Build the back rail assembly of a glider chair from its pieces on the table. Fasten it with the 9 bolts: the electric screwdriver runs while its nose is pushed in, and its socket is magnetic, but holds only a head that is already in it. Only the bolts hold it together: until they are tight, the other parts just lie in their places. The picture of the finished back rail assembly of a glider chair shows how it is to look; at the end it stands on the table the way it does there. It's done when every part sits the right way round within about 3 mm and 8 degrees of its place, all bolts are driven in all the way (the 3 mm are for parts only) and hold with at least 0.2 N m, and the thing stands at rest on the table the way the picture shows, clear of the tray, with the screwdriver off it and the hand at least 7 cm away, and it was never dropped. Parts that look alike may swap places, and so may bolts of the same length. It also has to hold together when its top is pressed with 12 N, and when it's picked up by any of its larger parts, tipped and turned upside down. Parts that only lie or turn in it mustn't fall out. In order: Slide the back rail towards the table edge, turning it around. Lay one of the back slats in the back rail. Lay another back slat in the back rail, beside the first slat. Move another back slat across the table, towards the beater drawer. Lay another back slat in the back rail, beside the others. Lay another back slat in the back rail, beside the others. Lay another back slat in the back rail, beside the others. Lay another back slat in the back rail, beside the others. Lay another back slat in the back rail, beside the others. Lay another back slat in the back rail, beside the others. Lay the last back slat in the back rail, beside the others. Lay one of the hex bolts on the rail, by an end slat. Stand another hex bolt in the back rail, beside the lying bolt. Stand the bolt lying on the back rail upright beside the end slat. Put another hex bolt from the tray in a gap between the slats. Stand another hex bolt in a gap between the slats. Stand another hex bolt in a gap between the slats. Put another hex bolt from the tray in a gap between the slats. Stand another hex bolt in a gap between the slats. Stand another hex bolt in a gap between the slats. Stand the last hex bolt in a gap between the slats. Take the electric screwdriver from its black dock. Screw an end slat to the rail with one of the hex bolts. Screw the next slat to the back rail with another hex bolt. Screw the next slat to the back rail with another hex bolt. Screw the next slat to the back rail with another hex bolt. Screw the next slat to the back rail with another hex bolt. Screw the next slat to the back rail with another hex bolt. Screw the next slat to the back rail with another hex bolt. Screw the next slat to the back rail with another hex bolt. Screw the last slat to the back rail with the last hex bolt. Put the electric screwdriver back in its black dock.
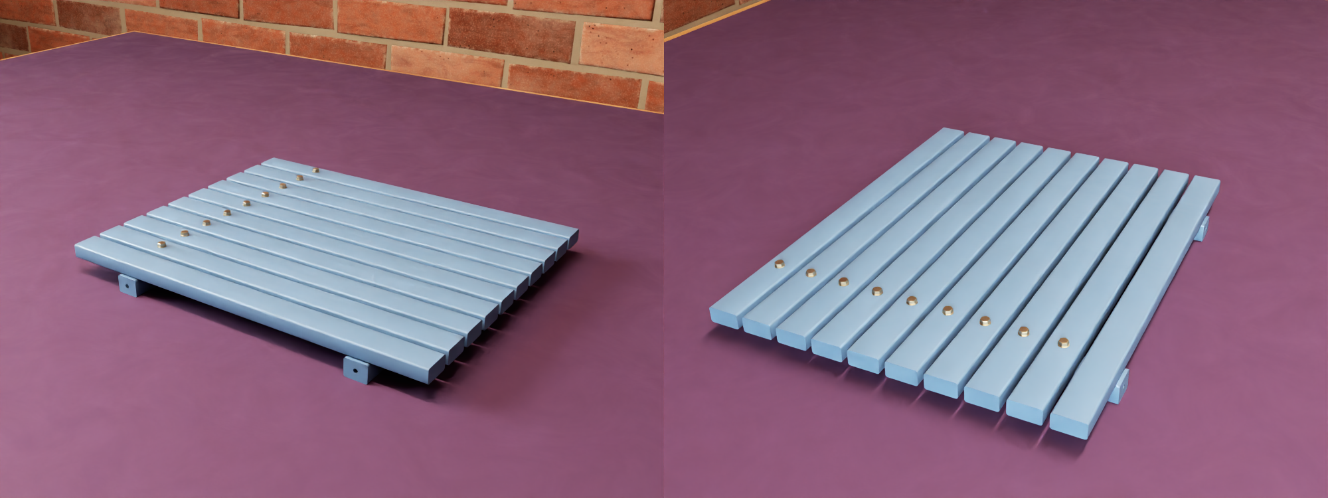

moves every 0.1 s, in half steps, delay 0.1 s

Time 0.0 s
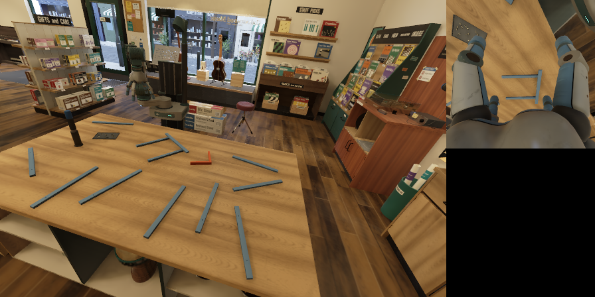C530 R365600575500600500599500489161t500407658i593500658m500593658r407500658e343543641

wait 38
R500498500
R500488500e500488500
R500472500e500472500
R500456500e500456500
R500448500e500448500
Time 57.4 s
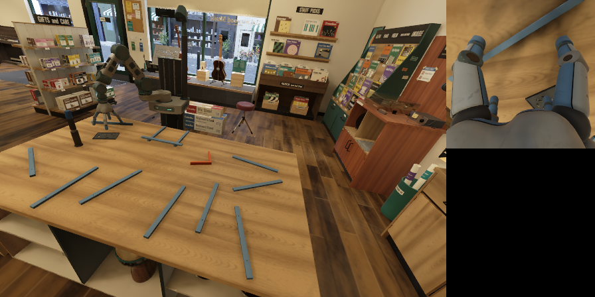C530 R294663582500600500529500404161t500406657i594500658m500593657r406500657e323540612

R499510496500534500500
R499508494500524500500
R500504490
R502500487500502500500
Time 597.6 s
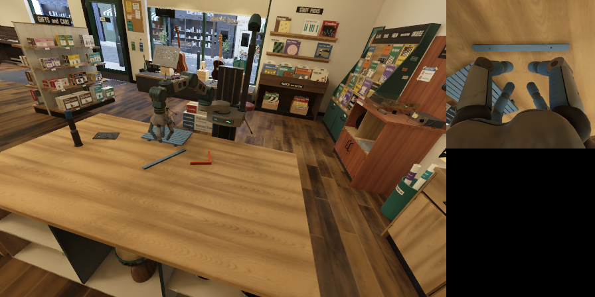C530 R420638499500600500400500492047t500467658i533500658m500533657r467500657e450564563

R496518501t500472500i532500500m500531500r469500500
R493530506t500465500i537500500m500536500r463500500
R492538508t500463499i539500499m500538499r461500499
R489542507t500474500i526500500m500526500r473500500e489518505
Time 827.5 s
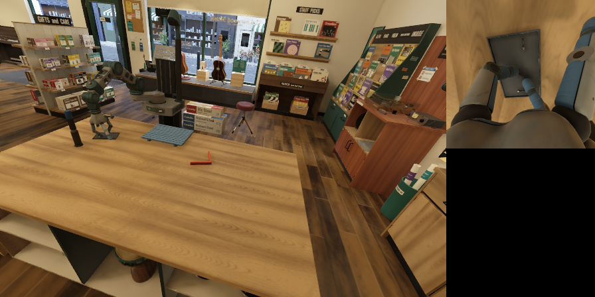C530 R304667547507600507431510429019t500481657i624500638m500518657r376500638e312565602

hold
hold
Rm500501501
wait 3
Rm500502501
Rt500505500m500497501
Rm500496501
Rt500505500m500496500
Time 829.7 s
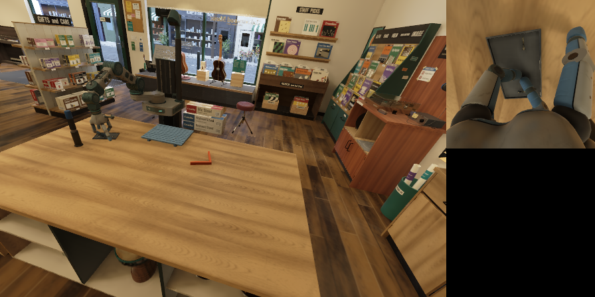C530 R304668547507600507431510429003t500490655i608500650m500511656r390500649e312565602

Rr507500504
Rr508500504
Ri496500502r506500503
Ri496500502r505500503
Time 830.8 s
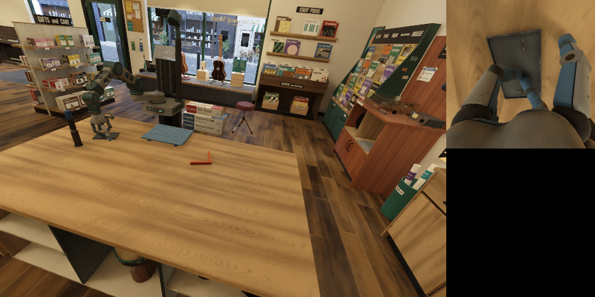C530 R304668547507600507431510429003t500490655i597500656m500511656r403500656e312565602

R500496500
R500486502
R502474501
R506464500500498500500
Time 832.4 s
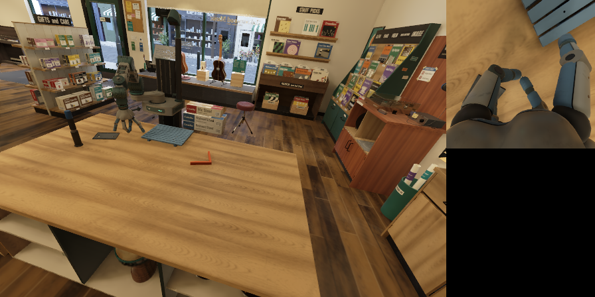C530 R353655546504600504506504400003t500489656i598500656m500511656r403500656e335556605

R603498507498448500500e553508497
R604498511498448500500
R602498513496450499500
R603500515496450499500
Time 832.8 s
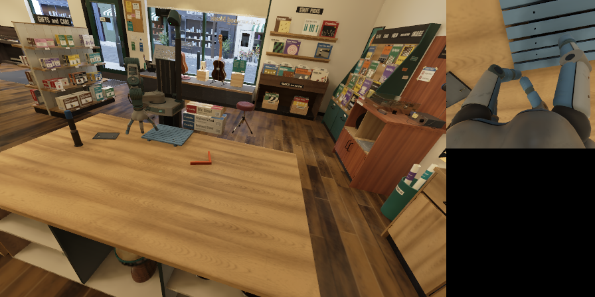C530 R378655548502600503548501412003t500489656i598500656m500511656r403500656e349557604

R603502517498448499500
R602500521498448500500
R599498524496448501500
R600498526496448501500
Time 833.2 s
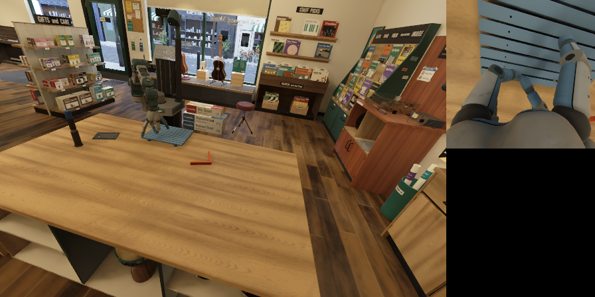C530 R399655552501600501578500437003t500489656i598500656m500511656r403500656e361558604

R602500526498448500500
R595504525498452500500e556518502
R585506524498458500500
R561504520498468500500
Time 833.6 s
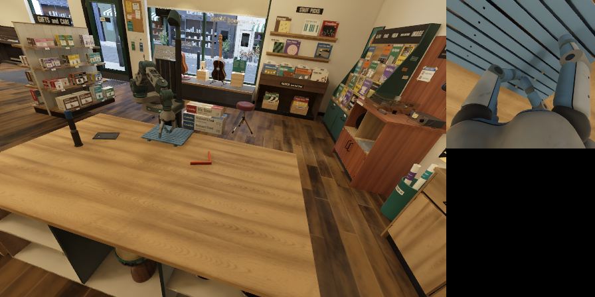C530 R420656557500600500595500468003t500489656i598500656m500511656r403500656e374561605

R536506511498480500500
R516506506
R504502501500498500500
hold
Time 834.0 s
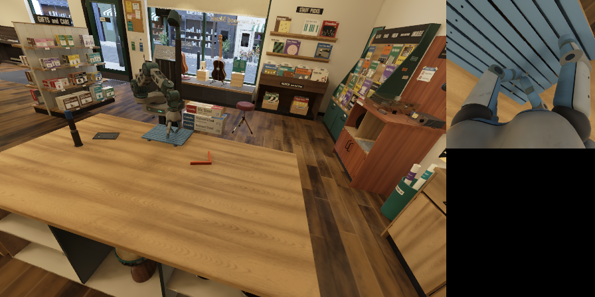C530 R425656559500600500597500477003t500489656i598500656m500511656r403500656e377562605

hold
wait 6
R500500502
R502504508
R506508515
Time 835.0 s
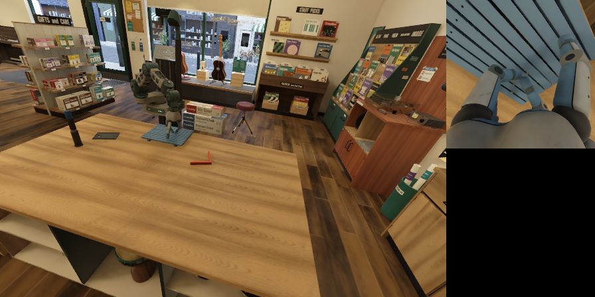C530 R425656559500600500597500477003t500489656i598500656m500511656r403500656e377562605

R510512524
R512518532
R511520528
R508518516
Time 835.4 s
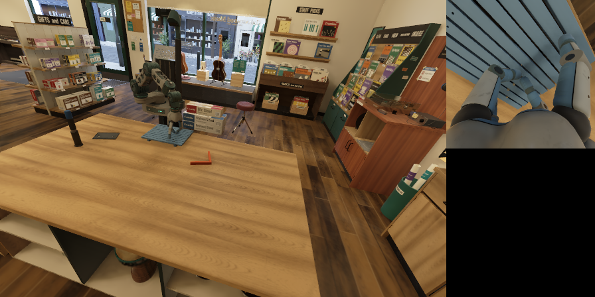C530 R427659564500600500597500477003t500489656i598500656m500511656r403500656e378562607

R504512507
R500508502
hold
R500502500
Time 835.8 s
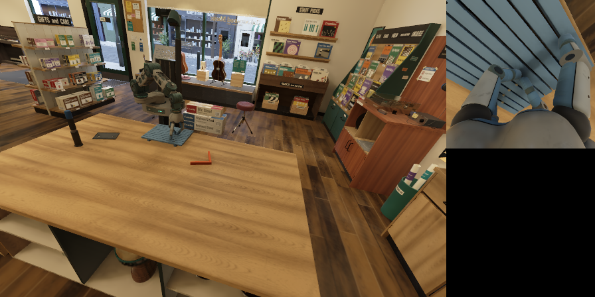C530 R428662566500600500597500477003t500489656i598500656m500511656r403500656e379562607

hold
hold
hold
hold
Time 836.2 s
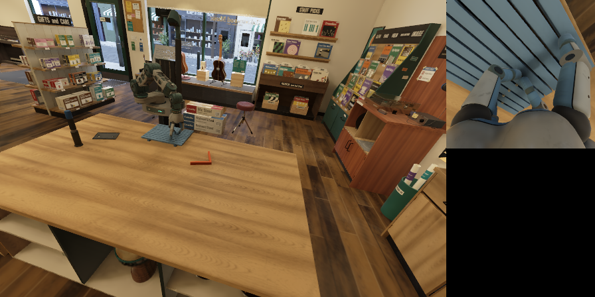C530 R428662566500600500597500477003t500489656i598500656m500511656r403500656e379562607

hold
R500500498
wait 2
Rt500504497i502500499m500492495r498500499
Rt500500499i511500494m500497498r488500493
Rt500495501i520500488m500505501r485500491
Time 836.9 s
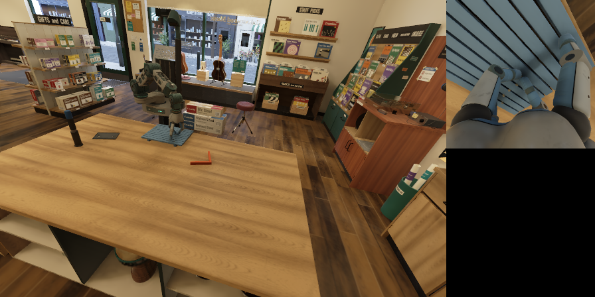C530 R428662566500600500597500477003t500489656i599500655m500510655r402500656e379563607

Rt500493502i519500488m500508502r480500487
Ri514500490m500509503r486500490
Ri510500492m500505501r488500490
hold
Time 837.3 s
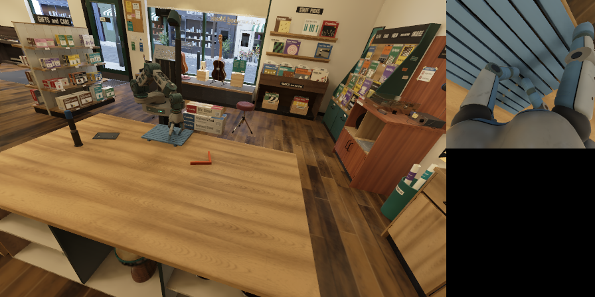C530 R428662566500600500597500477015t500483657i618500643m500517657r383500644e379563607

hold
hold
R500496500
R500490500
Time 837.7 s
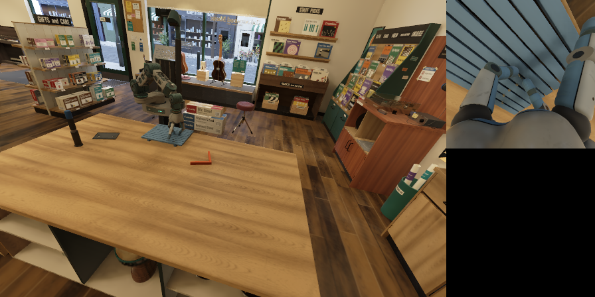C530 R428662566500600500597500477018t500482657i624500638m500519657r376500638e379563607

R500484500
R496482493
R491482482
R487484472
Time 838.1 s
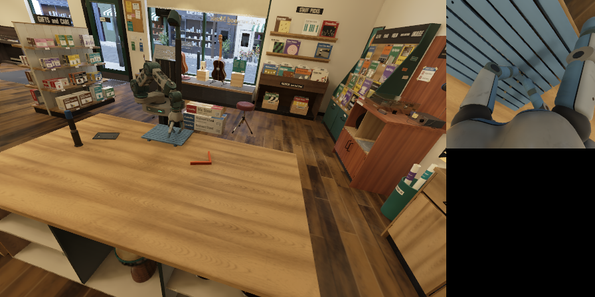C530 R427658564500600500597500477018t500482657i624500638m500519657r376500638e378561607

R484488471
R486492477
hold
hold
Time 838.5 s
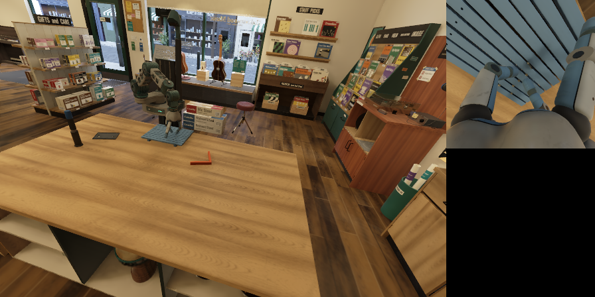C530 R424657559500600500597500477018t500482657i624500638m500519657r376500638e377561605

hold
hold
hold
R500500500
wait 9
R503502505500506502500
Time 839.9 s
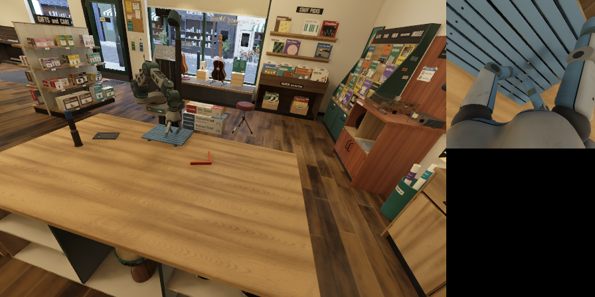C530 R424657559500600500597500477018t500482657i624500638m500519657r376500638e377561605

R509506512503514505500
R514512521505522511500
R515514527503528514500
R512516522502522510500
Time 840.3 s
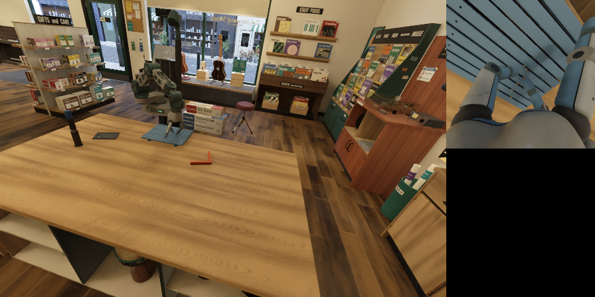C530 R426658563494600502594506466018t500482657i624500638m500519657r376500638e380562605

R505516511501512506500
R500512502
R502508500
hold
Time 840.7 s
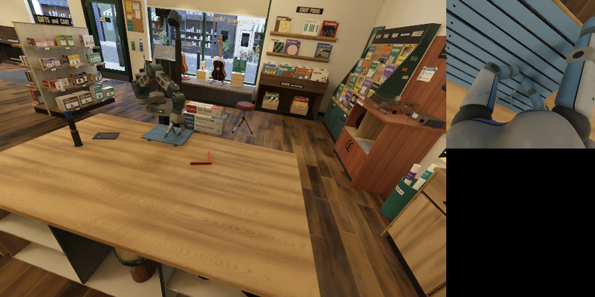C530 R427662565491599504590510458018t500482657i624500638m500519657r376500638e384564604

R500502500
hold
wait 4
R500504502
R499506502
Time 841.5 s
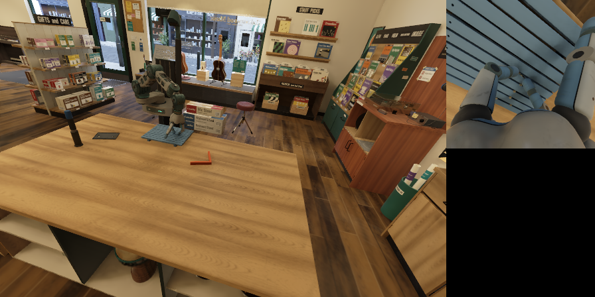C530 R428662565491600504590510458018t500482657i624500638m500519657r376500638e384564604

hold
hold
hold
Rm500501501
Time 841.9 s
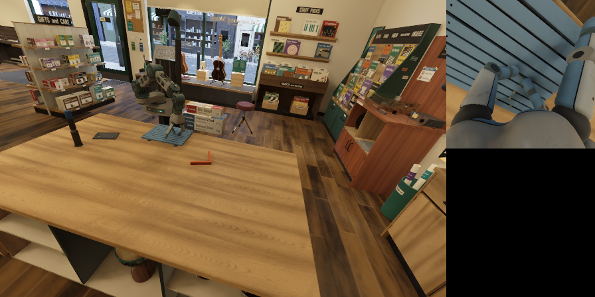C530 R428662565491600504590510458017t500482657i624500638m500518657r376500638e384564605

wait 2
Rm500501501
Rt500501500
Rt500505500m500496501
hold
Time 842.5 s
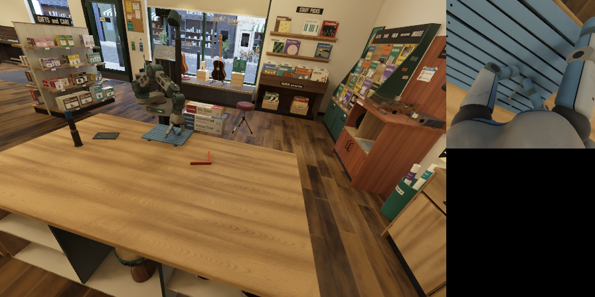C530 R428662565491600504590510458017t500482658i624500638m500518657r376500638e384564605

Rt500505500m500495500
Rt500502499m500497499
Rt500506497i498500502m500492496r502500502
Rt500508496i494500506m500488494r506500505
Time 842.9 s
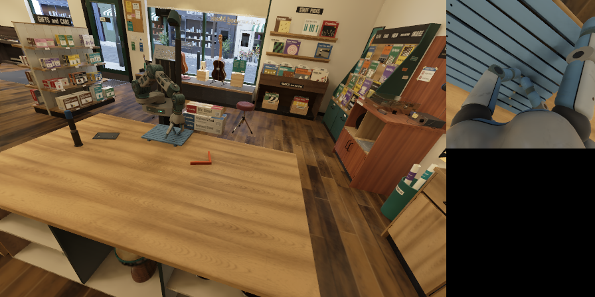C530 R427662565491600504590510458006t500488657i624500638m500512657r376500638e384564605

R500502500i493500506m500490495r507500506
Ri492500506r507500506
Ri493500505m500491495r507500505
Ri493500505m500492496r507500505
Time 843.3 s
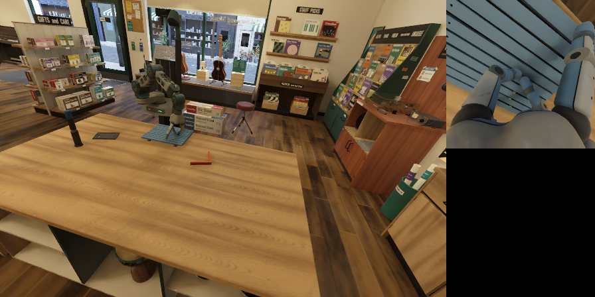C530 R427662565491600504590510458002t500489656i616500645m500511656r384500645e385564604

Rt500505498i493500505r507500505
Ri493500505r507500505
Ri493500504m500493497r507500505
Rt500504498i494500503r504500502
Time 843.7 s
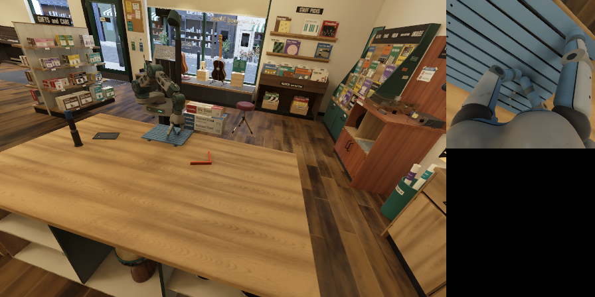C530 R427662565491600504590510458002t500489657i607500651m500511656r393500652e385564604

Ri496500502m500494497r499500500
Rt500503499i496500502m500496498r497500498
Rt500502499i499500500r499500499
R500500500i502500499m500497498r495500497
R500498500i505500497m500498499r495500496
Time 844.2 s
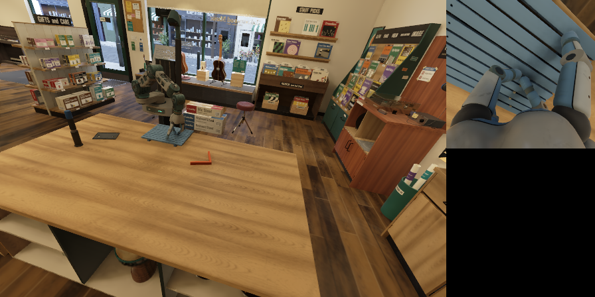C530 R427662565491600504590510458002t500489657i602500654m500511656r392500651e385564604

R500492500t500501499i506500496r496500497
R500484500i506500497r496500497
R499478494500496498500i504500498
R495474487499488494500t500502499i501500499m500496498r500500499
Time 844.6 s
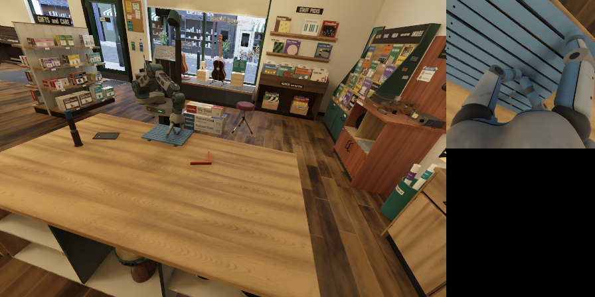C530 R427660565491600504590510458003t500489656i609500650m500511656r387500647e384563605

R489478480498482490500t500503499i498500501m500495498r502500501
R483486475497476488500i496500502m500495497r505500503
R486494477498478490500i495500503r507500505
R490500484498484492500r507500505
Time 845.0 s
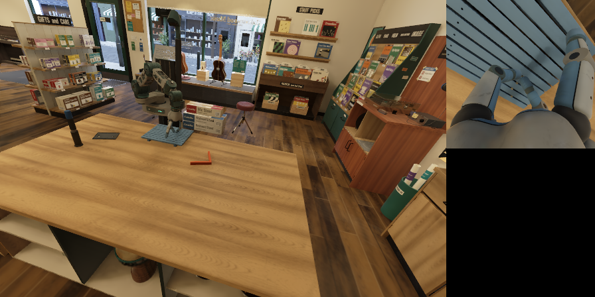C530 R426656561497600501595504470002t500489657i608500650m500511656r388500648e379561605

R496502493i498500501m500496498r505500503
R499502496498498499500i501500500r501500500
R500500498r499500499
Rr499500499
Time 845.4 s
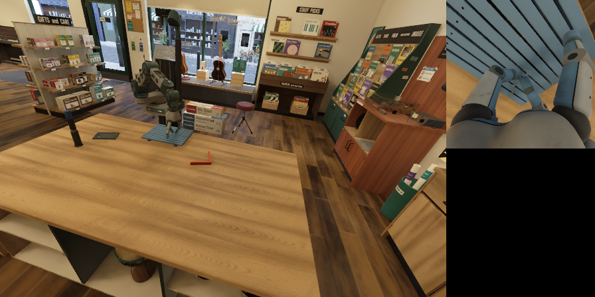C530 R424657559500600500597500477003t500489657i605500652m500511656r395500652e377561605

Rt500502499i501500499
Rm500497498r499500500
Ri501500499r499500499
Rr499500499
hold
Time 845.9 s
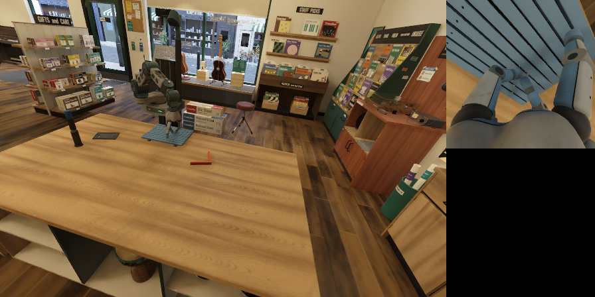C530 R424656559500600500597500477003t500489657i607500651m500511656r393500651e377561605

Rt500503498m500495498r500500501
Ri498500501r502500502
R503502503i496500502m500494497r504500502
R506506509t500503498i496500502r500500499
R509510518i496500502r501500500e504508507
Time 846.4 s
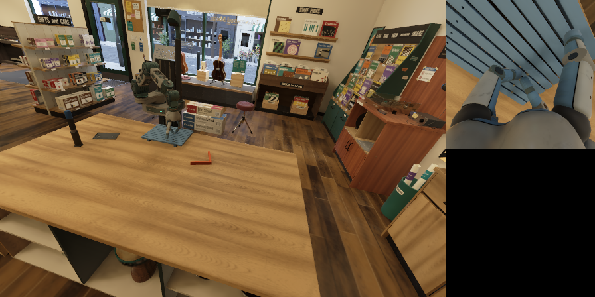C530 R424657559500600499597500477003t500490656i605500652m500511656r395500652e377561605

R513516528t500504498i496500502r504500502
R514518530t500505498i496500502m500492496r506500503
R512518524r506500503
R508516515i497500502
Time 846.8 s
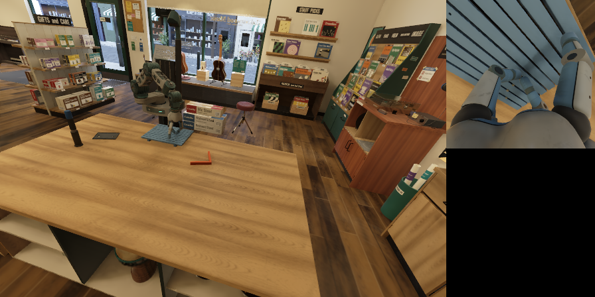C530 R427660564500600499597500477003t500489656i601500654m500511656r398500653e378562607

R504510507502498500500r503500501
R500506502t500504498m500493497r502500501
R500502500500500500500m500494497
Rt500503499i501500499r499500500
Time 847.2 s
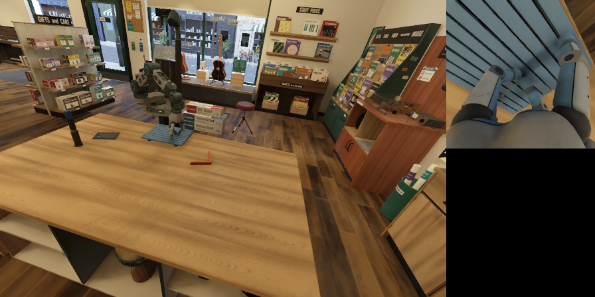C530 R428662566500600500597500478002t500490656i598500656m500511657r402500655e379563607

Ri503500499m500495497r497500499
Rt500502499i504500498r496500498
Ri505500497m500497498r495500497
Rt500501499i506500497r494500497
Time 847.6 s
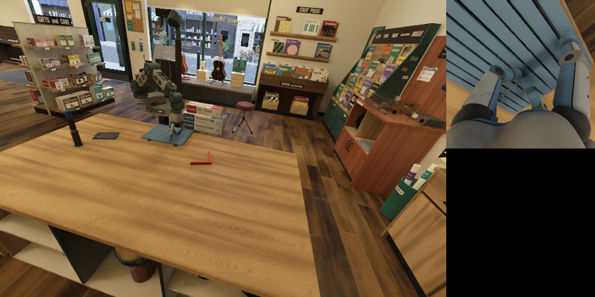C530 R428662566500600500597500477002t500490657i601500654m500511656r399500654e380562607

Ri506500496r494500497
R498500499t500502499i504500498m500495498
Rt500504498i500500499m500494497r499500500
Ri496500502r503500502
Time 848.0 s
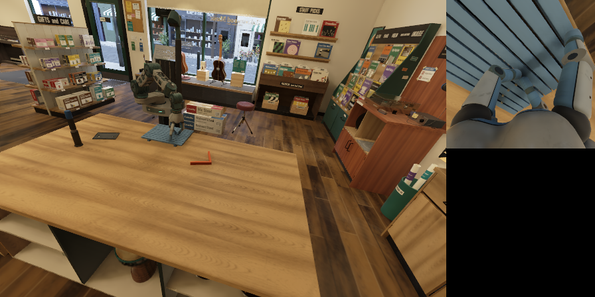C530 R428662566500600500597500477003t500489656i607500651m500511656r393500651e379562607

Rt500503498i497500502r503500501
Rt500500499i506500497m500499498r495500496
Rt500495501i516500489m500505501r487500491
Rt500492501i518500486m500508501r486500490
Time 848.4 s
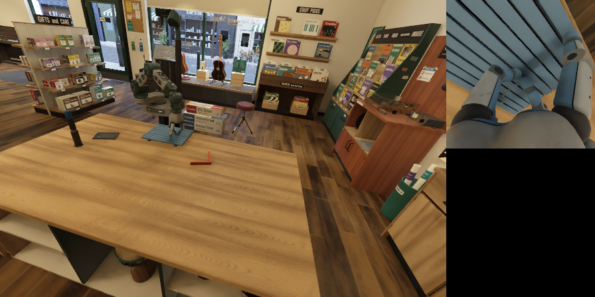C530 R428662566500600500597500477003t500489656i606500652m500511656r395500652e379562607

Ri513500490m500507502r488500491
Ri507500494r491500493
hold
hold
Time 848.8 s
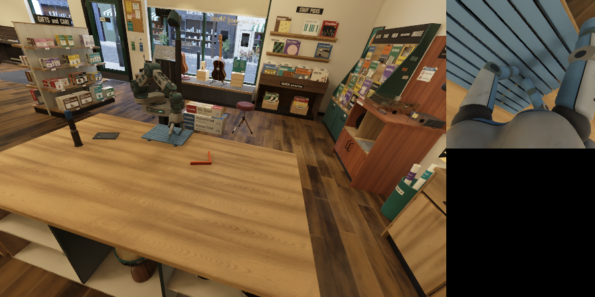C530 R428662566500600500597500477017t500481657i624500638m500518657r378500640e379562607

hold
R500498502
R499492502
R499484502
R497480497
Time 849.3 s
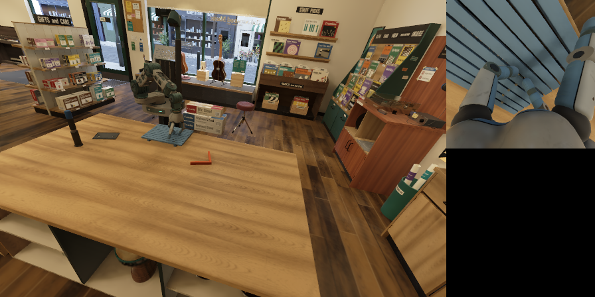C530 R428661566500600500597500477018t500481657i624500638m500518657r376500638e379562608

R492480484
R487484472
R485488467
R487494472
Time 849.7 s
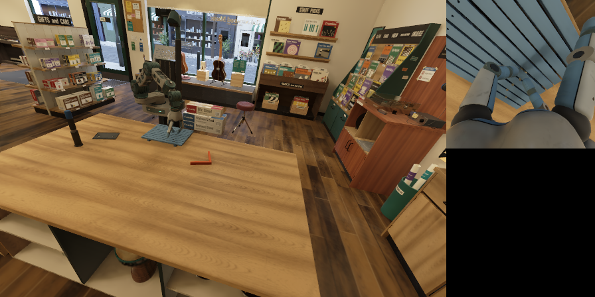C530 R426657563500600500597500477018t500481657i624500638m500518657r376500638e378561607

R492498485
hold
hold
hold
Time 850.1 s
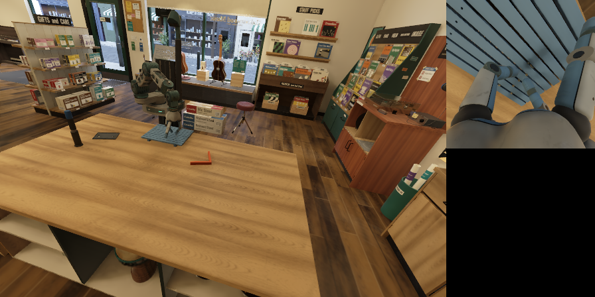C530 R425657560500600500597500477018t500481657i624500638m500518657r376500638e377561605

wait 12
R503502503500500502500
R507504511501500506500
R511508520502500510500
R515512527503500512500
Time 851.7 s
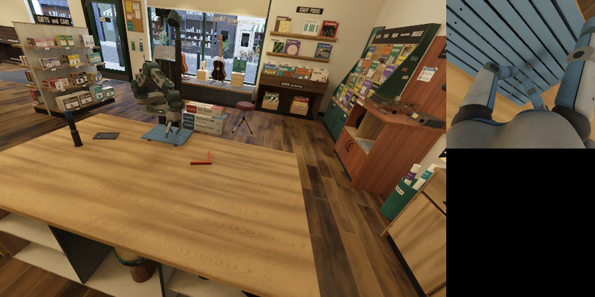C530 R425657561497600501597503477018t500481657i624500638m500518657r376500638e380562605

R515516525503500512500
R510516516
R503514505
R500510502
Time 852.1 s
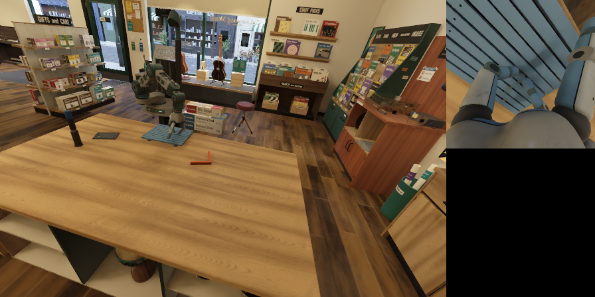C530 R428660565491600502597509477018t500481657i624500638m500518657r376500638e384563606

R500506500
hold
hold
hold
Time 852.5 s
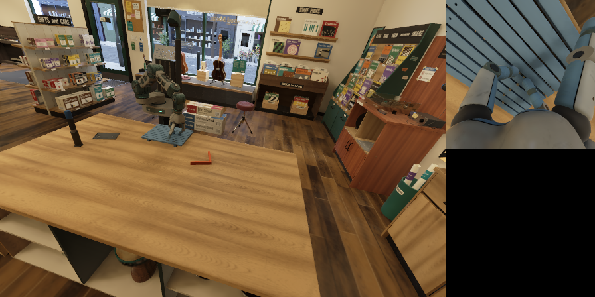C530 R428662565491600502597509477018t500481657i624500638m500518657r376500638e384564605

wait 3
R500502502
R500506502
hold
R498502500
R498502500
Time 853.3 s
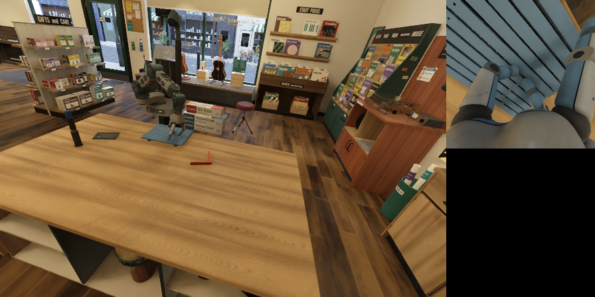C530 R428662565491600502597509477017t500481657i624500638m500518657r376500638e384564605

Rm500501500
R500502500500500502500
Rm500502501
hold
